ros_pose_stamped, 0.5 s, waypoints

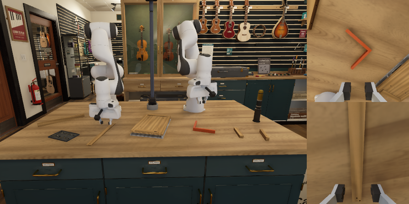R 443 -303 52, 0 0 -100, -23 -97 0, 44. L 444 299 181, 0 0 -100, 34 -94 0, 23. Camera 1476 -18 463, -97 2 -26, 2 100 -1
right_pose: {position: {x: 0.4427, y: -0.3030, z: 0.0523}, orientation: {x: -0.993, y: 0.114, z: 0.002, w: 0.001}}
right_gripper: {position: 0.0438}
left_pose: {position: {x: 0.4444, y: 0.2995, z: 0.1810}, orientation: {x: 0.985, y: 0.173, z: 0.002, w: 0.001}}
left_gripper: {position: 0.0230}

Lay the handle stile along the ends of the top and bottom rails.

right_pose: {position: {x: 0.4825, y: -0.3099, z: 0.0223}, orientation: {x: -0.993, y: 0.114, z: 0.000, w: 0.001}}
left_pose: {position: {x: 0.4437, y: 0.2989, z: 0.1815}, orientation: {x: 0.985, y: 0.172, z: 0.000, w: 0.002}}
